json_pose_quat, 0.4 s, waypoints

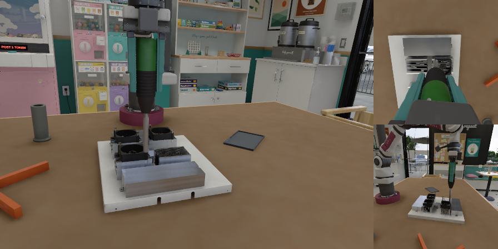R 468 -128 215, 1 0 -100, -20 -98 0, 37. Camera 949 -277 298, -85 43 -30, 43 90 5
{"arm": {"position": [0.468, -0.128, 0.215], "rotation": [0.001, -0.995, 0.099, -0.006], "gripper": 0.037}}

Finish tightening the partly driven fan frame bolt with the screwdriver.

{"arm": {"position": [0.467, -0.129, 0.211], "rotation": [-0.001, -0.995, 0.100, -0.002], "gripper": 0.027}}
